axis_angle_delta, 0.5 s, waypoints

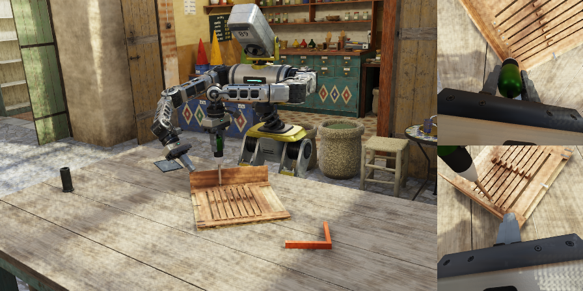R 565 -10 102, 0 71 -70, 100 0 0, 0. L 511 83 186, 0 0 -100, 100 -1 0, 36. Base. Camera 1705 1019 677, -75 -59 -30, -60 80 -6

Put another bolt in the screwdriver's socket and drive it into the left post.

right position: -0.1 0.0 -0.3; rotation: -0.64 0.69 0.33 0.1
left position: 0.1 0.2 -0.2; gripper: 2.6
base: 0.0 0.0 0.0
